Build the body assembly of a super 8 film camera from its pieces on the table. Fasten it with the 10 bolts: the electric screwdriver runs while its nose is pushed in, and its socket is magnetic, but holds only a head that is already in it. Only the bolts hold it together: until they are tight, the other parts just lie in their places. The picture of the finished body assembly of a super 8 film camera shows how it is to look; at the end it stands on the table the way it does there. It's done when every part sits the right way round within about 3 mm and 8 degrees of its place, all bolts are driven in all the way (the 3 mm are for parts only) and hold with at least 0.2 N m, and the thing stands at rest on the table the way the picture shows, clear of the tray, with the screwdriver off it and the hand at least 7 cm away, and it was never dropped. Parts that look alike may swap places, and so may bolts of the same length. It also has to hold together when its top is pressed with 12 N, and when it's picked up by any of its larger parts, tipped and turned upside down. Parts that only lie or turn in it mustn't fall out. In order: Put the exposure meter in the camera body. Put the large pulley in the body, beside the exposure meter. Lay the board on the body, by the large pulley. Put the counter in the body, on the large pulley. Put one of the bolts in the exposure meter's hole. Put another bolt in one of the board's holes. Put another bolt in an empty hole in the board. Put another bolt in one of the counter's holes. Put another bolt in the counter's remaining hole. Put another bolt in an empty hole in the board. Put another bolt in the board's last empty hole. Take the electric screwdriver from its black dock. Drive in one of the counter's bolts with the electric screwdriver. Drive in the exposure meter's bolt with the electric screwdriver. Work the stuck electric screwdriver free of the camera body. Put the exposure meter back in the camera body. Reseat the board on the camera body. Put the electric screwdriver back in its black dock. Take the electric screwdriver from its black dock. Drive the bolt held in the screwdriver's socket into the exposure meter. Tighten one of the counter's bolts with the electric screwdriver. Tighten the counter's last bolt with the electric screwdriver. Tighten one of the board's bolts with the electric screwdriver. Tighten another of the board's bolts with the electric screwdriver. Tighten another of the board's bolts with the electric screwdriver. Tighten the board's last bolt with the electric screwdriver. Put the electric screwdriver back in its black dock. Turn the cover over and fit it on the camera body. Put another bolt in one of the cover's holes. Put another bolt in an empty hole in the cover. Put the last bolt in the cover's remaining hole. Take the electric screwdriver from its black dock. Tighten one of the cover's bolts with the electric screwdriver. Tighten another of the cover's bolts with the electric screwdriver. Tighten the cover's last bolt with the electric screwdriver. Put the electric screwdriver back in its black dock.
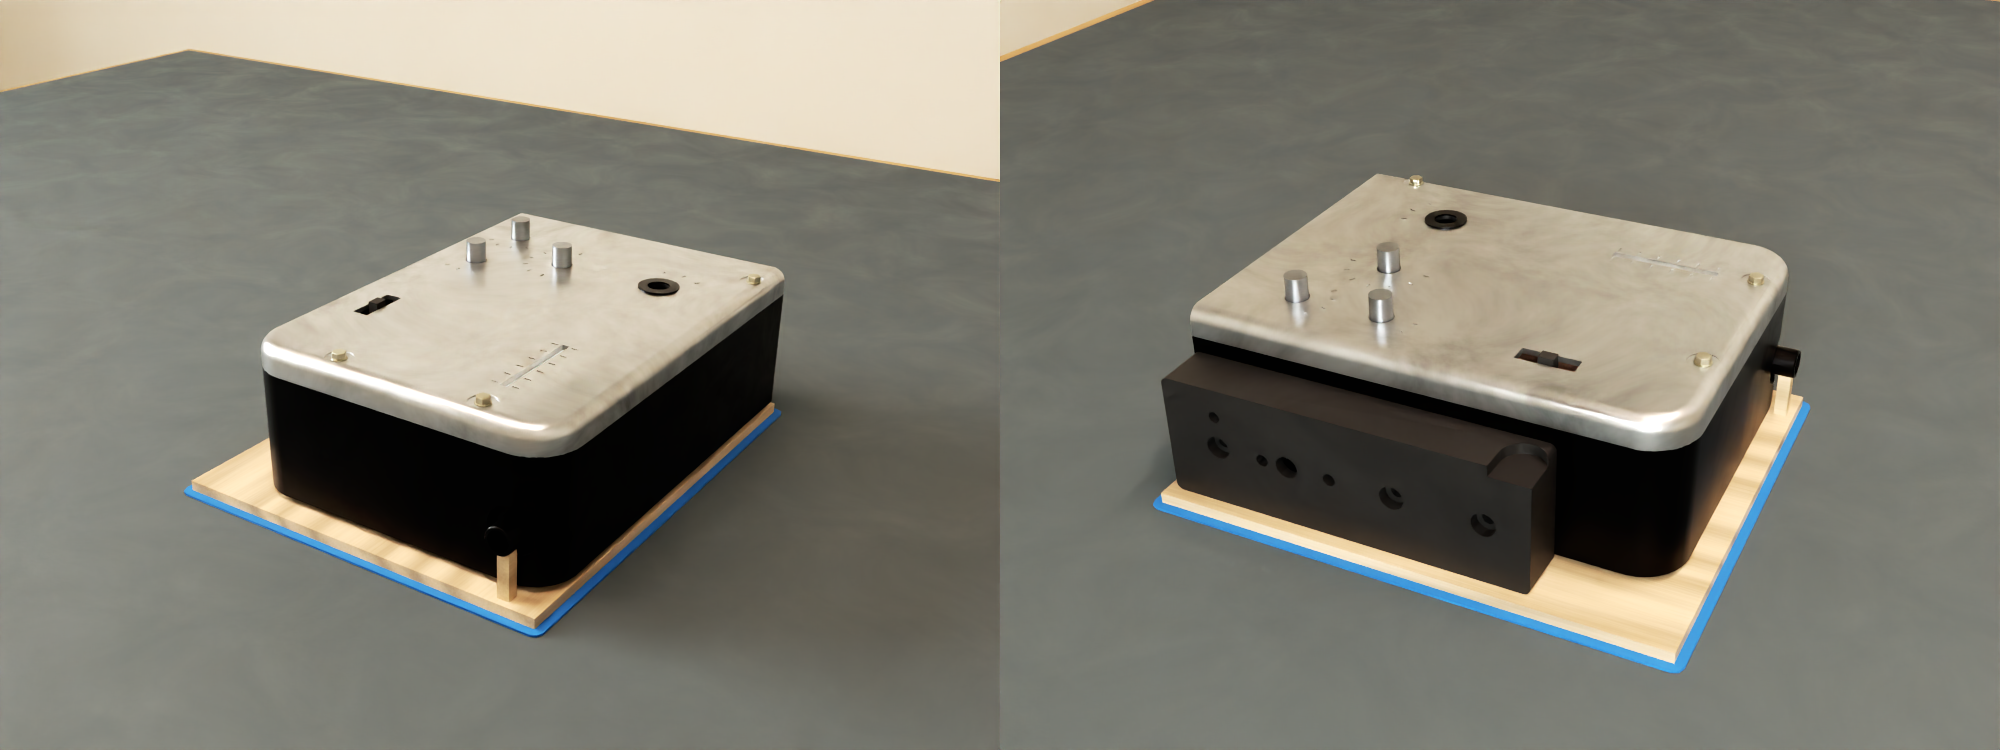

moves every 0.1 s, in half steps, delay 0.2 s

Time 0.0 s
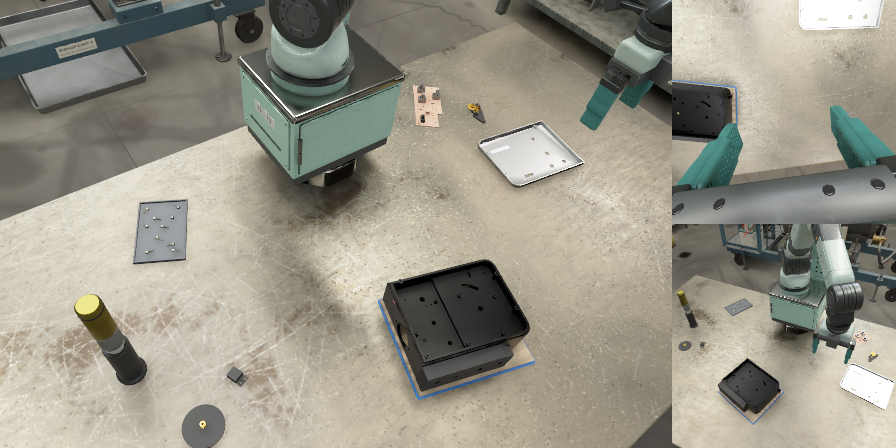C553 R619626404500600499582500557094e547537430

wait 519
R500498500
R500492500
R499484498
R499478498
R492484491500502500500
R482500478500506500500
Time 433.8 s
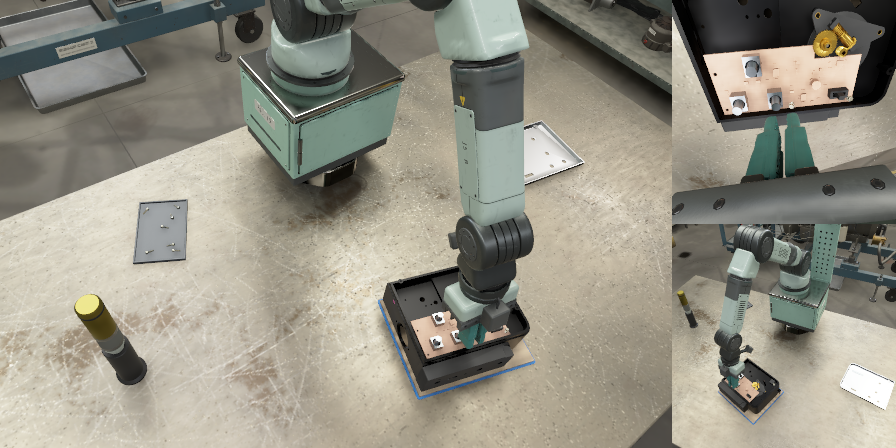C553 R565682332515598486593491537010e534560383

R419498510521572480500
R414500513522574482500
R418498516522574482500
R421498516522572482500
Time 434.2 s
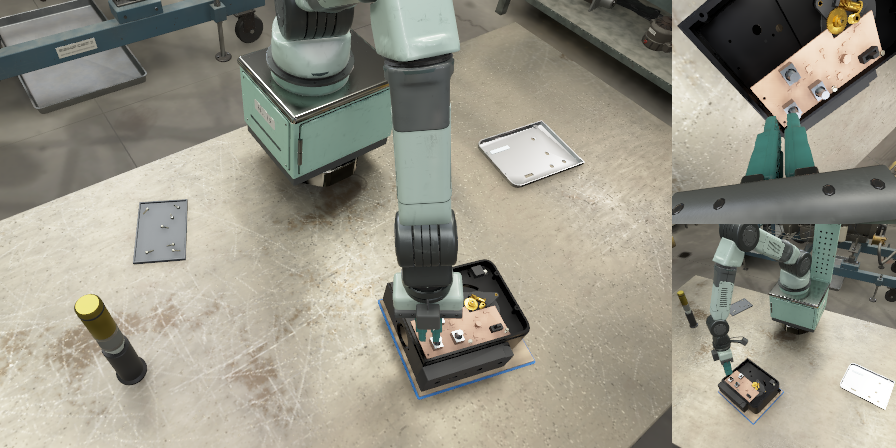C553 R546682334525596490593473476010e512556379

R417500518523572484500
R419502522524570485500
R420502523524572485500
R423502524522570486500
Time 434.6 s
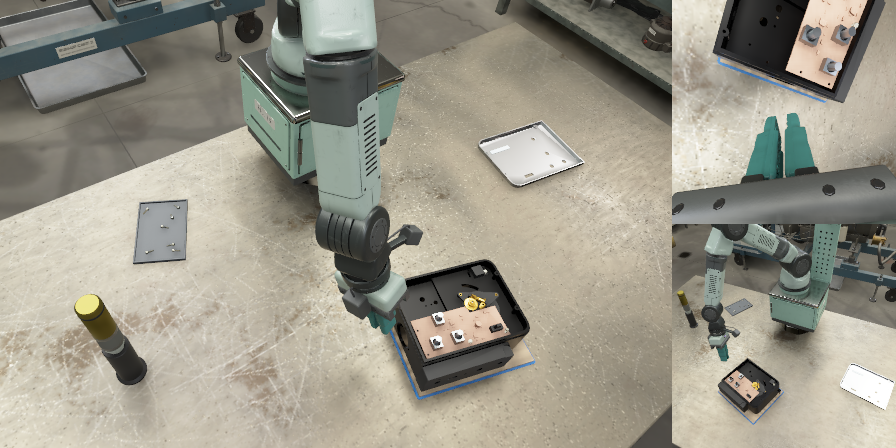C553 R530682337531595491568471432010e500554379

R421502528523572488500
R424502529523570488500
R424502529523572488500
R424504529524572490500
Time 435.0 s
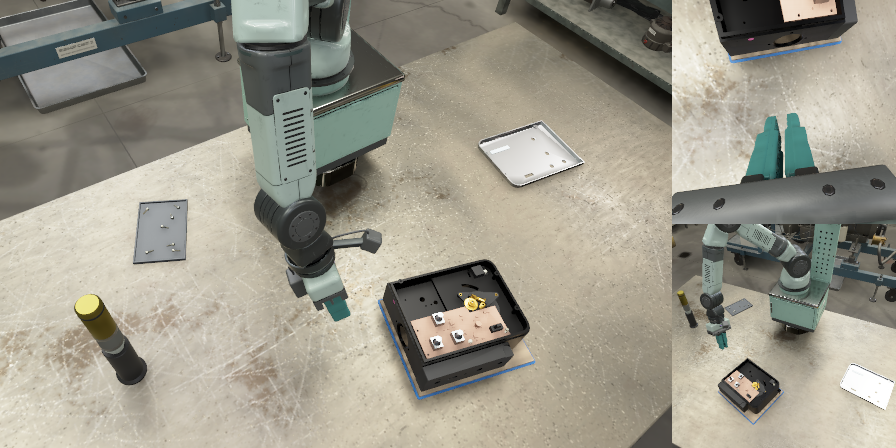C553 R513682342536593489520481404010e486553381

R427504531523570491500
R427504534523572491500
R426506536523572491500
R427506538523572491500
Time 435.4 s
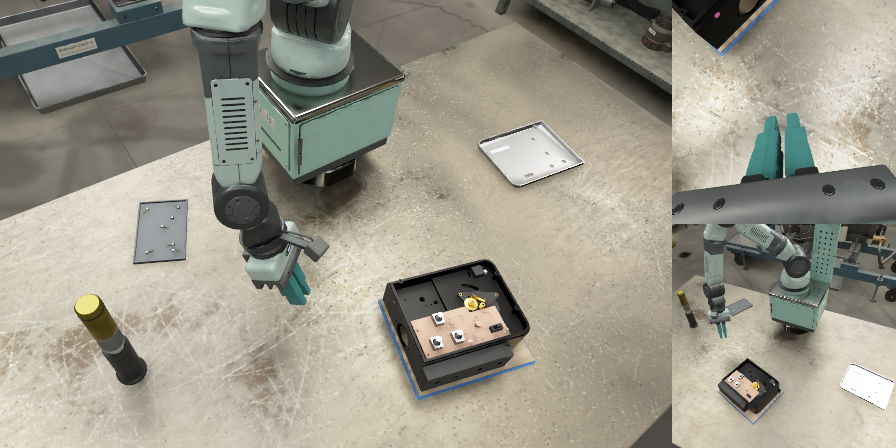C553 R495683350536592485460500408010e475552385

R430506539524572492500
R433506539524572492500
R435508540522572493500
R436510542522570493500
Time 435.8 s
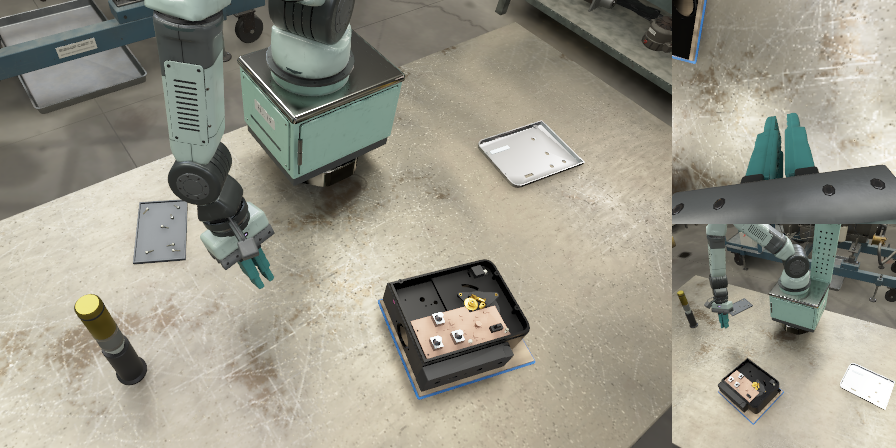C553 R481684357533592482423516439010e470551388

R436510545523572495500
R436510545523574495500
R436510545521574496500
R440510544520574497500
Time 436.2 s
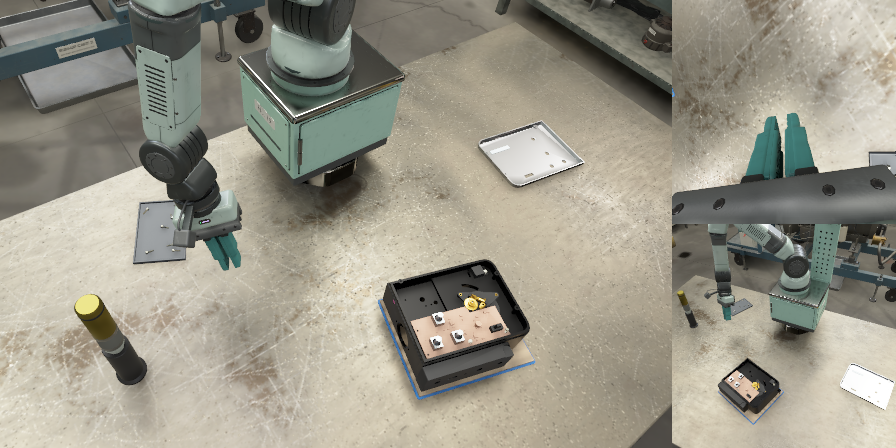C553 R467686366528594480404526490010e466551389

R441512546521574499500
R440512547522574501500
R442512548522574501500
R448514549520576502500e484508501
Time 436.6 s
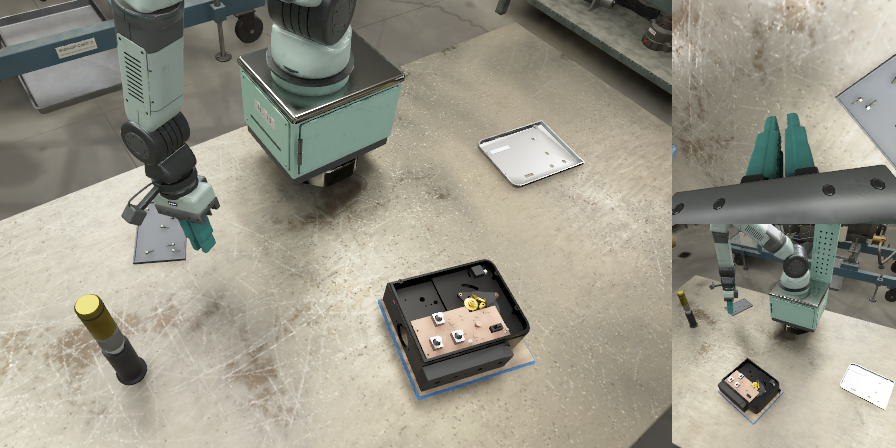C553 R454688376520596482415526546010e462553390

R450514548519576505500
R449514551520576506500
R452512548519574507500
R460512541516566507500
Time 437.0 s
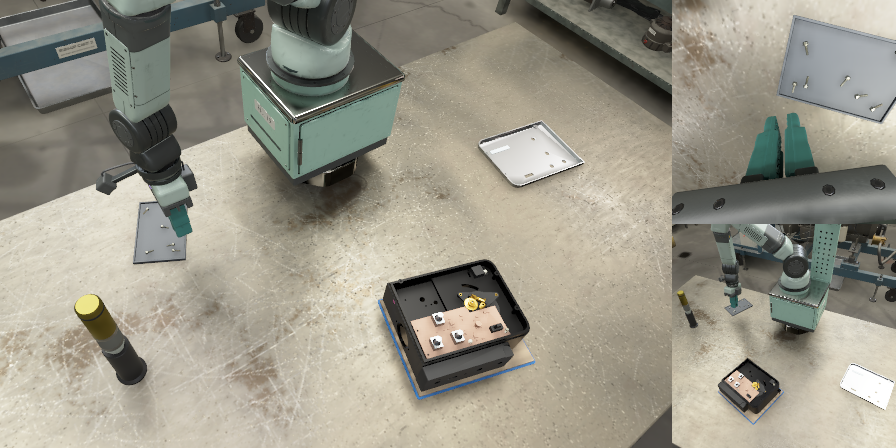C553 R441691387508599489461513591010e459555390

R467510534513554506500
R480506522510534505500
R490506511505518504500
R496508505
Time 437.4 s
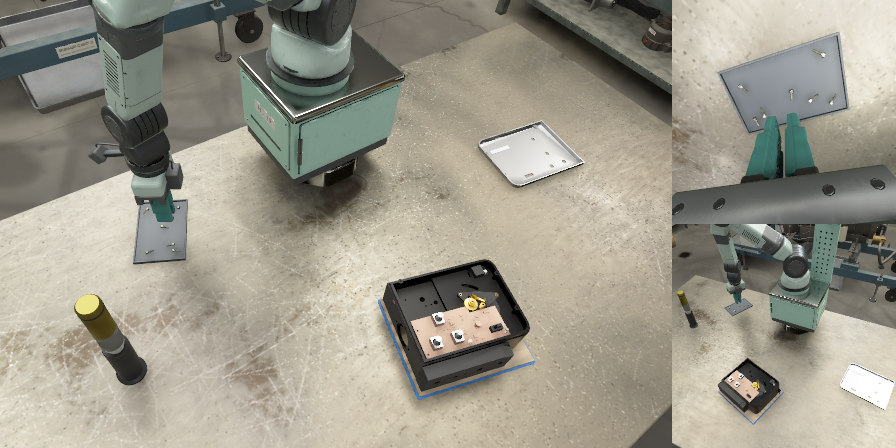C553 R433694396501600498504502600010e459559387

R499508503
R500506500
hold
hold
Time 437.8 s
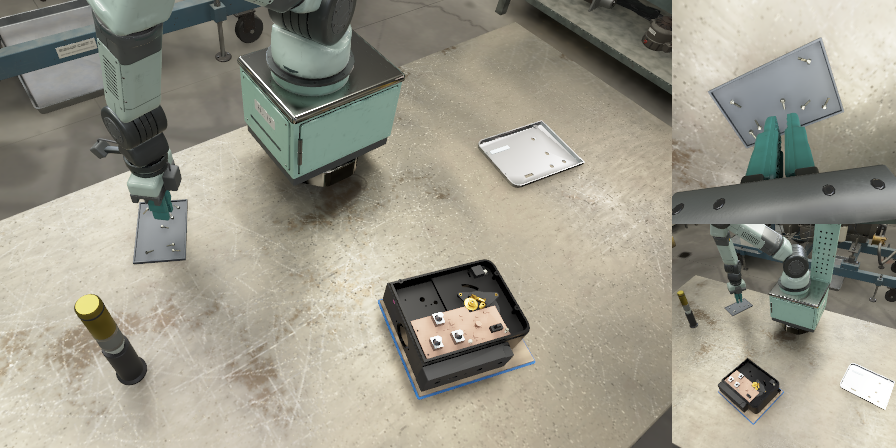C553 R432695397500600499509501600010e458560387

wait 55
R498502501
R496504500
R487508501
R478514502
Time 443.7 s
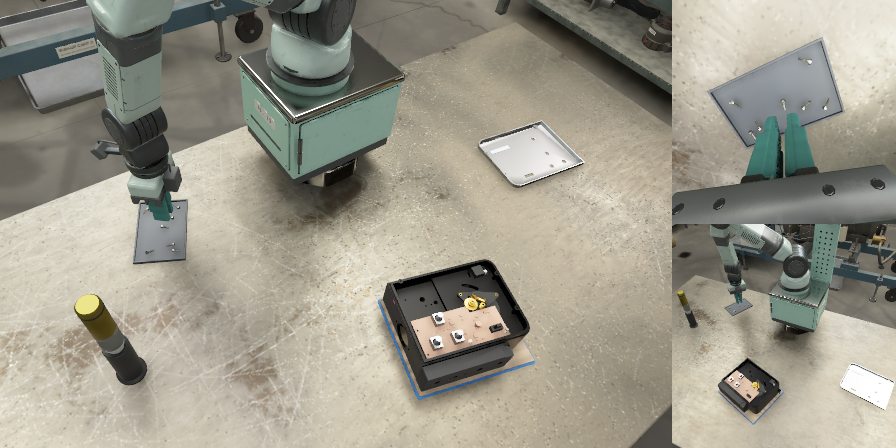C553 R432696397500600499509501600010e457560387

R474522504
R479530504
R487532501
R494532501
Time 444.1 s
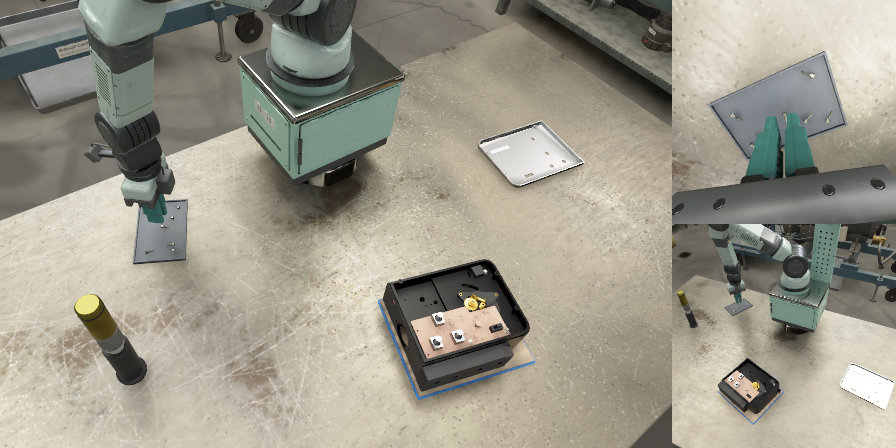C553 R428699397500600499509501600010e453565386

R497526499
R500518500
R500510500
hold
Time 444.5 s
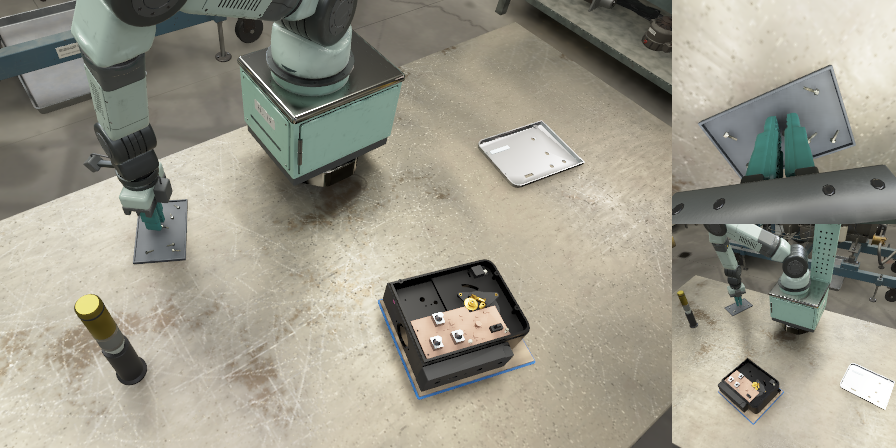C553 R426705397500600499509501600010e450570384

hold
hold
R500500500500500500490
hold
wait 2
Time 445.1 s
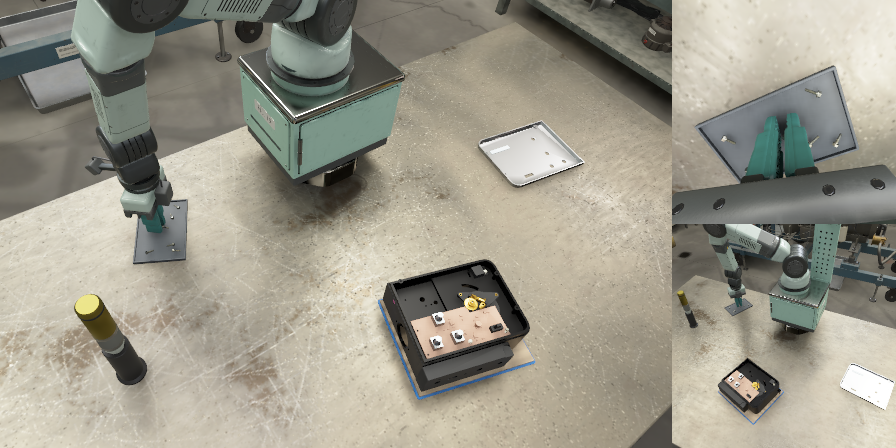C553 R426707397500600499509501600010e450571384

hold
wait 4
Re507504493
hold
hold
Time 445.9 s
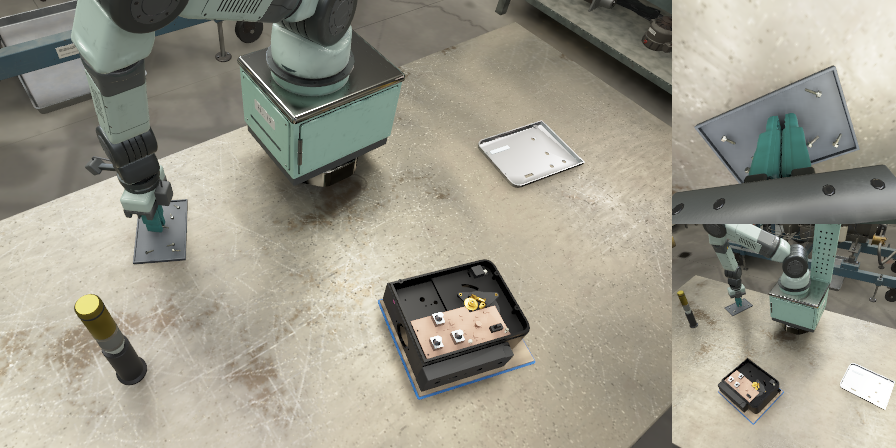C553 R426707397500600499509501600006e450571384

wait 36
R500498500
R500492500
R500486500
R499480498
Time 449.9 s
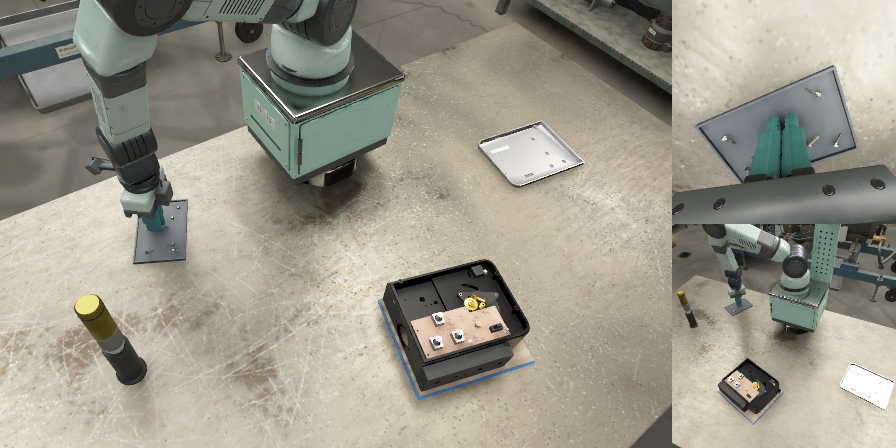C553 R426706397500600499509501600006e451571383

R501478490499496498500
R509484476493490497500
R516492457487482494500
R527494441481476493500
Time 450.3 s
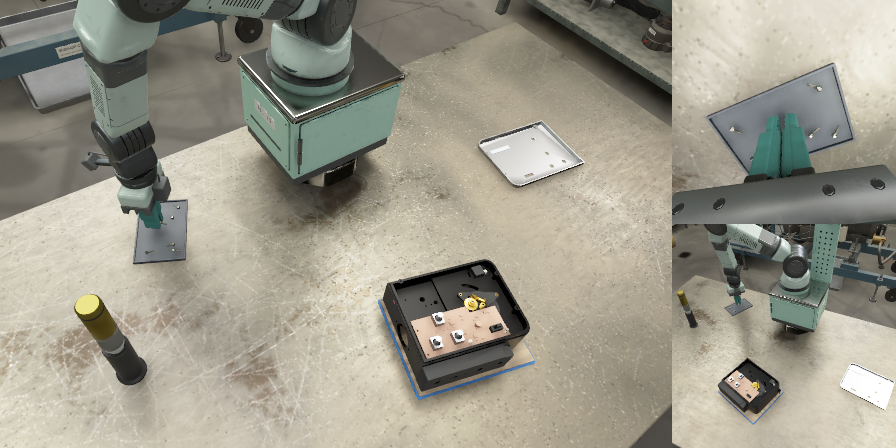C553 R426702396501600498506502600006e452568384

R536490428478470490500
R543488421476468491500
R551488419473466491500
R557490422474466492500
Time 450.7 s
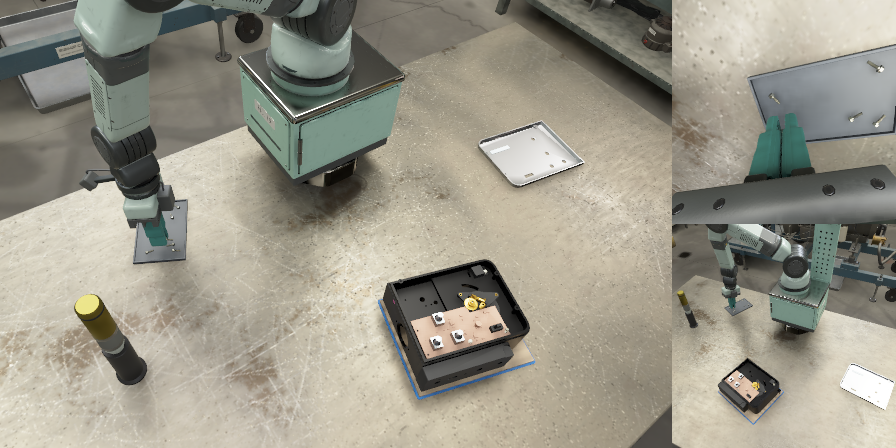C553 R433700383508599485488516598006e453565385

R566488424475464494500
R573486424475462494500
R577486431476464496500
R584486434476464496500
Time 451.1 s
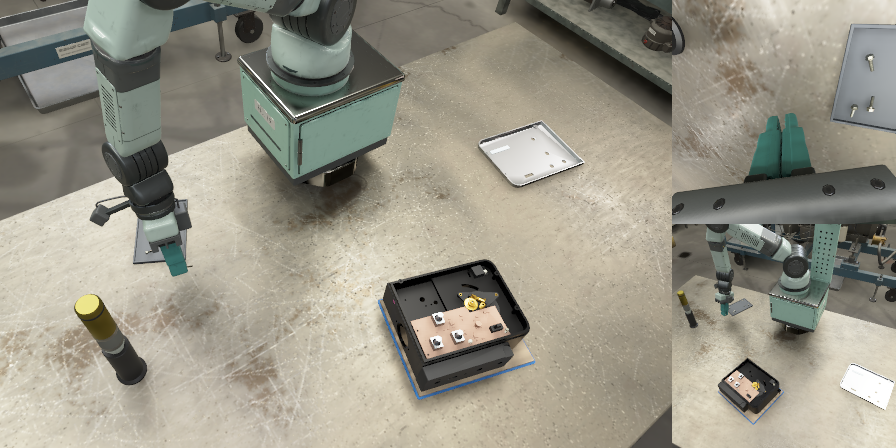C553 R446698366519594471464534587006e456564384

R587486439475464497500
R590486444473464498500
R595486448474464500500
R600486452472462501500
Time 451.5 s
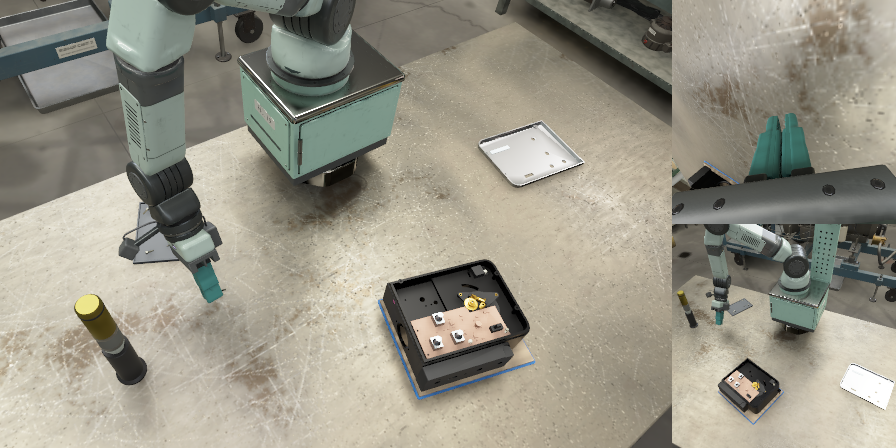C553 R464695352530587461444549566006e461564381

R600486459472462501500
R604486466472464504500
R608484473470464505500
R607484479467464504500
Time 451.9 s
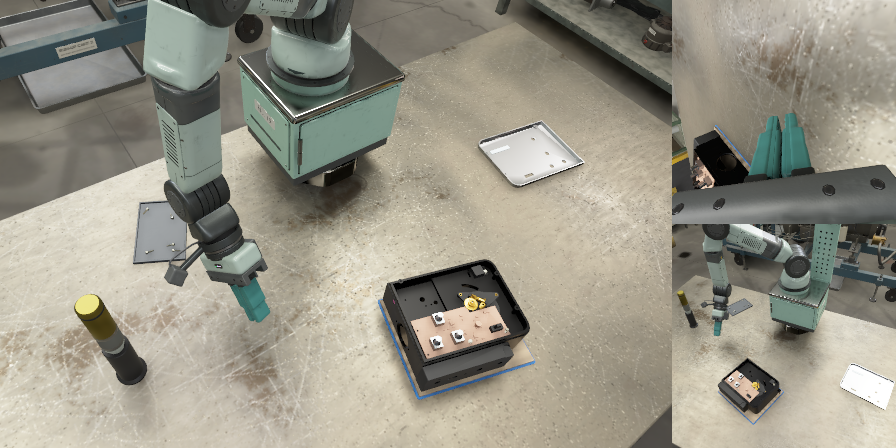C553 R485692343542579454429559537006e469565377

R608482485467464504500
R608482492465466505500
R609482498464466506500
R606482505461468505500
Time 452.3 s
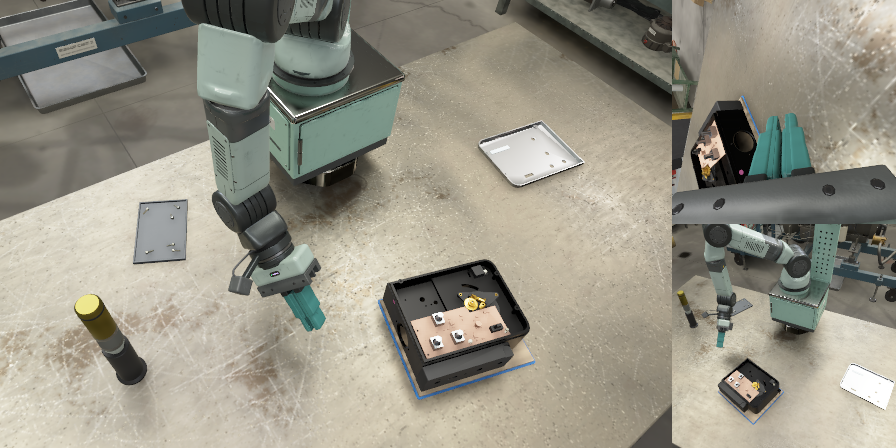C553 R509688338552569449421561502006e481566372

R602482509461468505500
R603482514459468506500
R601480522457470506500
R595480528454472505500
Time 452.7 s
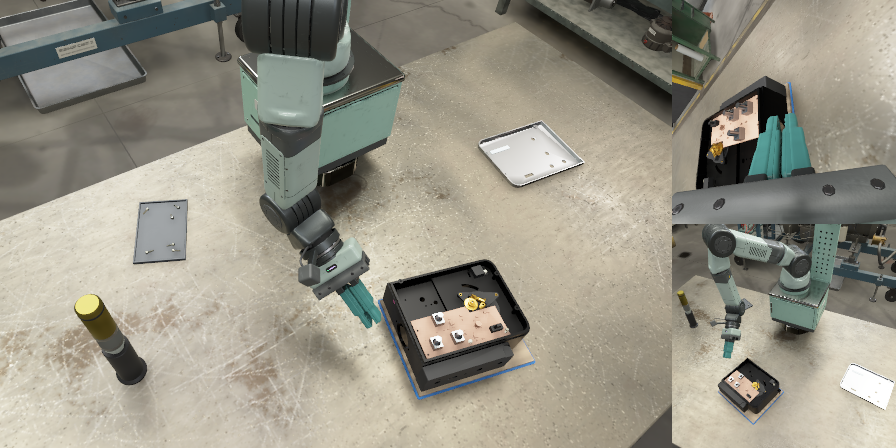C553 R535684340564554445423551461006e498570368

R594478534452472506500
R593480539451472505500
R584480540451476505500
R574480543450478503500
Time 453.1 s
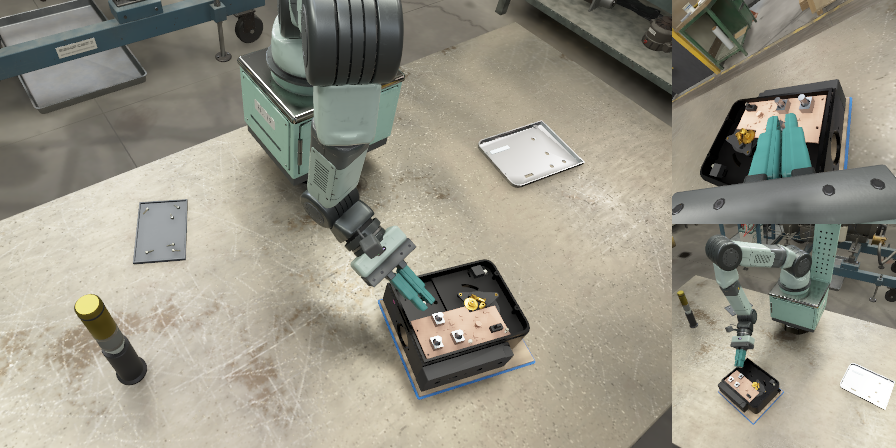C553 R553680346572539443431532435006e509575366

R563484541456482501500
R542492530468488501500
R529504520478492499500
R512520509
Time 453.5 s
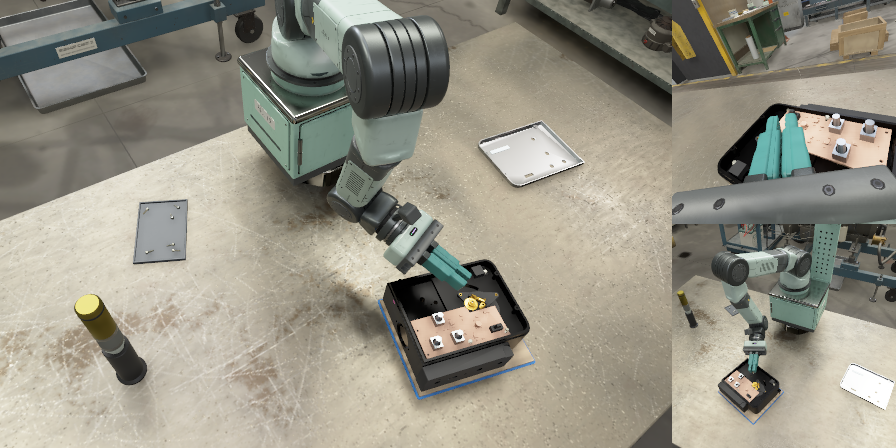C553 R568676355580522444442506419006e522584366

R505532504
R500536500500500500500
R500530500e489532490
R499520498e479522489
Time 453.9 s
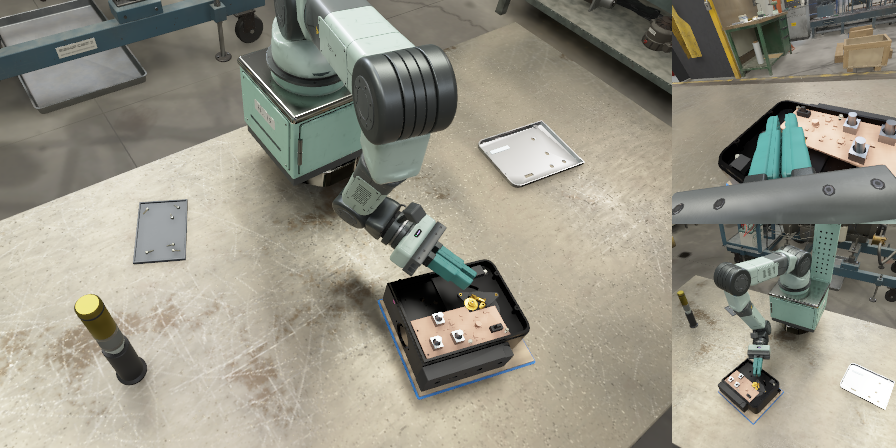C553 R570682357581518445444501417006e526594364

R500510500
hold
hold
hold
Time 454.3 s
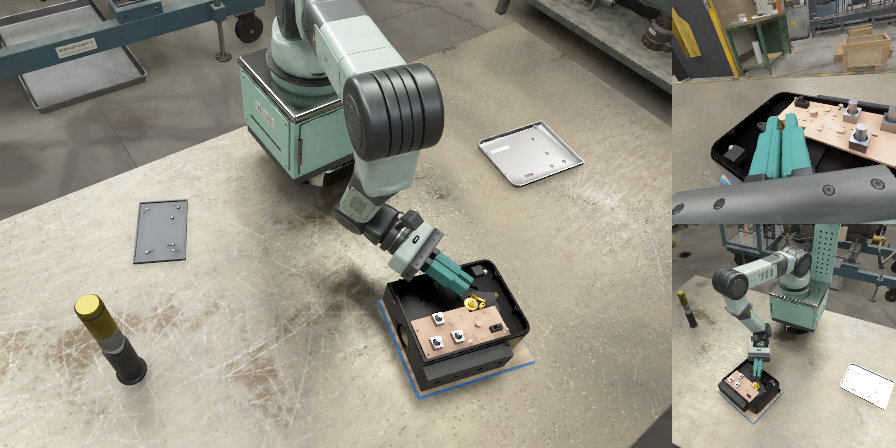C553 R570685356581518444443501418006e523597363

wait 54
R499502498
R501504497
hold
R500504500
hold
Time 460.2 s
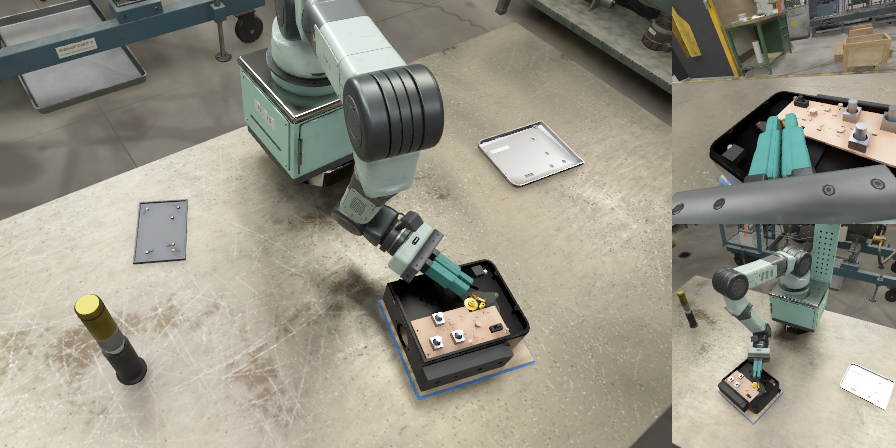C553 R570685356581518444443501418006e523597363

hold
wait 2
Re477504493
hold
hold
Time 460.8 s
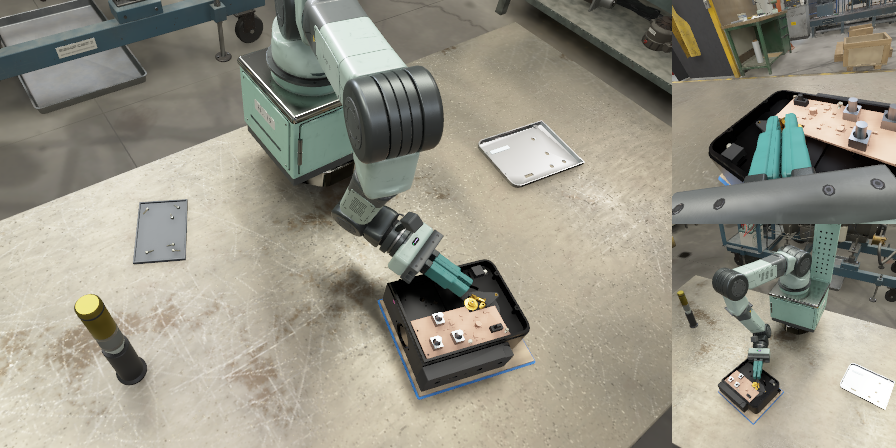C553 R570686356581518444443501418006e523597362

hold
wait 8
R500502500
R500504500
R500504500499500498500
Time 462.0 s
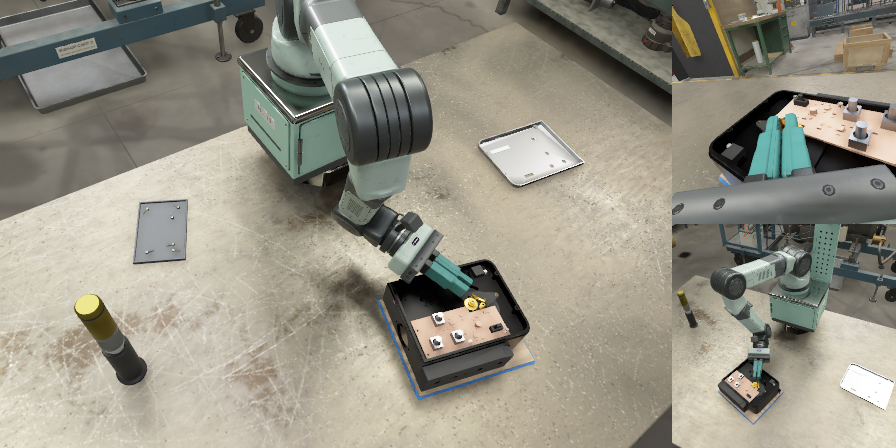C553 R570686356581518444443501418006e520598362

R500504500
hold
R500502500
R500502500
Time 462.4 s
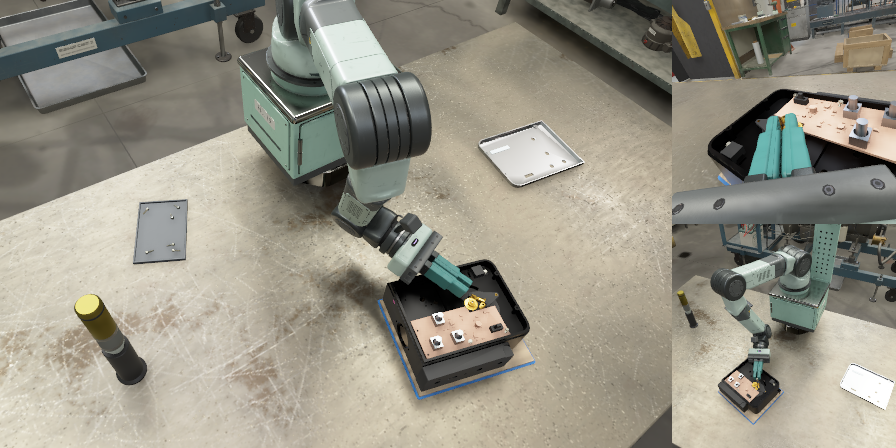C553 R570687356581517444443501418006e520599361

hold
hold
hold
Re472502494
hold
